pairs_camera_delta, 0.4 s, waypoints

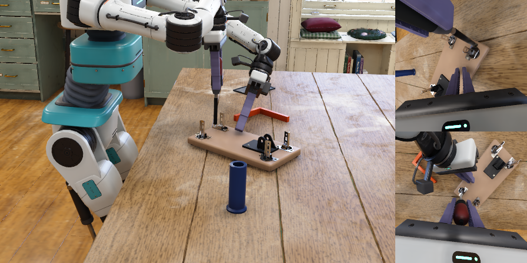R 61 -145 1618, 6 94 35, -19 35 -92, 32. L 129 -14 1618, -35 93 -15, 0 16 99, 9. Base. Camera 619, 1 -93 -36

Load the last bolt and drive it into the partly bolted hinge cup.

R: position x=-2 y=+1 z=-1 rotation rx=+0.2 ry=-0.2 rz=-0.1 grip=-32 | L: position x=+0 y=+2 z=+1 rotation rx=+0.0 ry=+0.0 rz=-0.1 grip=+1 | base forward=-1 left=+0 turn_left=+0.0
